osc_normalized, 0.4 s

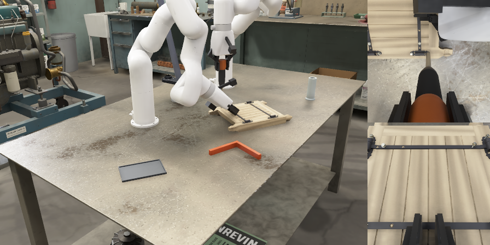R 374 -96 58, 38 65 -66, 86 -51 0, 14. L 286 -47 235, 0 -1 -100, -51 -86 1, 37. Camera 1088 -1303 596, -58 71 -39, 78 62 -3

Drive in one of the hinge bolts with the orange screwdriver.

[0.000, 0.000, 0.000, 0.000, 0.000, 0.000, 0.68, 0.002, 0.003, 0.006, 0.000, 0.000, 0.000, 1.00]
